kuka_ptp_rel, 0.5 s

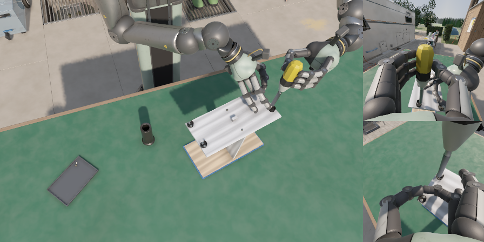R joints 6 -6 -37 107 -21 -62 100, 499 185 995, 50 61 -61, 77 -64 0, 0, tips 0 -8 128, 23 77 145, 0 5 130, -23 78 145. L joints 40 69 -63 98 -4 50 150, 553 194 1123, 26 -96 1, -96 -26 -1, 26, tips 0 24 145, 23 -21 146, 0 -20 147, -23 -20 147. Torso joints 841. Base. Camera 863 -233 1634, -46 18 -87, 33 94 2

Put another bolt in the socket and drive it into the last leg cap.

R: PTP_REL {A1 0.08, A2 -0.10, A3 0.09, A4 -0.12, A5 -0.09, A6 -0.02, A7 0.01}
L: PTP_REL {A1 0.03, A2 -0.19, A3 0.06, A4 -0.32, A5 -0.18, A6 0.15, A7 -0.09}
L: GRIP(11.5)
